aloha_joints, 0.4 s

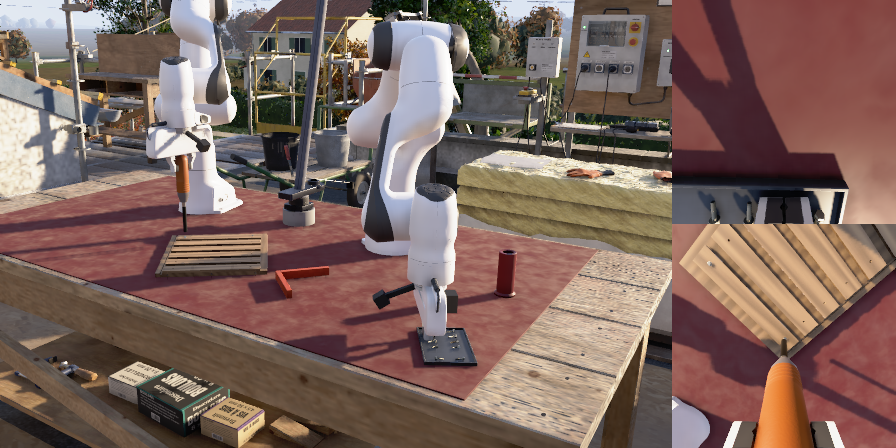R joints 33 -22 5 161 3 41 -50, 348 -138 978, 0 1 -100, 100 -8 0, 34. L joints -39 36 3 121 -4 23 -90, 520 691 776, 1 0 -100, -84 -55 -1, 2. Camera 1626 1195 1341, -80 -52 -28, -55 84 1
[-0.674, 0.620, 0.045, 2.118, -0.062, 0.403, -1.572, 0.02, 0.571, -0.385, 0.093, 2.801, 0.061, 0.718, -0.875, 0.43]

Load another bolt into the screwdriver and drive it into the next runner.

[-0.674, 0.619, 0.045, 2.118, -0.062, 0.403, -1.571, 0.00, 0.573, -0.410, 0.089, 2.789, 0.059, 0.756, -0.888, 0.31]
